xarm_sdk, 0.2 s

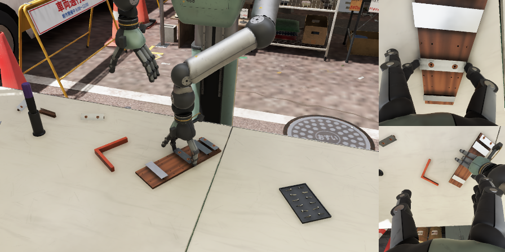R 576 -117 319, 0 0 -100, 0 100 0, 126, tips 0 -75 145, 23 74 147, 0 74 147, -23 74 147. L 579 56 25, -2 0 -100, 54 84 -1, 91, tips 0 56 145, 23 -89 140, 0 -53 147, -23 -89 140. Base. Camera 1525 361 808, -80 -24 -56, -29 96 1
right.set_servo_cartesian([575.9, -116.5, 319.4, -180.0, -0.2, 179.9])
right.set_gripper_position(850)
right.move_thumb(0.0, -75.3, 145.1)
right.move_index(23.0, 73.6, 146.7)
right.move_middle(0.0, 73.6, 146.7)
right.move_ring(-23.0, 73.6, 146.7)
left.set_servo_cartesian([579.1, 55.7, 25.0, -179.5, -0.9, 147.5])
left.set_gripper_position(613)
left.move_thumb(0.0, 56.0, 145.3)
left.move_index(23.0, -88.6, 140.3)
left.move_middle(0.0, -52.7, 147.0)
left.move_ring(-23.0, -88.6, 140.3)
base.move(0.0, 0.0, 0.0)

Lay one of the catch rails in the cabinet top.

right.set_servo_cartesian([576.0, -116.6, 319.3, -179.9, -0.2, 179.9])
left.set_servo_cartesian([579.3, 55.1, 24.0, -179.5, -1.0, 147.5])
left.set_gripper_position(514)
left.move_thumb(0.0, 52.0, 145.3)
left.move_index(23.0, -89.2, 140.2)
left.move_middle(0.0, -46.7, 147.0)
left.move_ring(-23.0, -89.2, 140.2)
base.move(0.0, -0.1, 0.0)
